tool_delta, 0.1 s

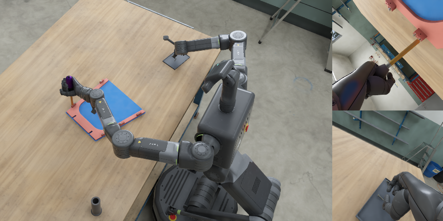R 251 1600 1586, -19 97 14, 48 -3 88, 0, tips 17 36 107, 19 58 108, 6 43 74, -10 40 66, -21 39 60. L -355 1472 1157, -99 9 -13, 12 -16 -98, 0, tips 35 -62 104, 20 -35 71, 5 -34 71, -9 -30 67, -21 -28 65. Base. Camera 1631, 10 80 59, 99 -12 0

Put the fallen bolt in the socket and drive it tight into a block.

R500500500t500500499i499500500m500500500l500500500 L504500500500498501500t499498499i501492486m500492486r499489484l499490482 B500500500
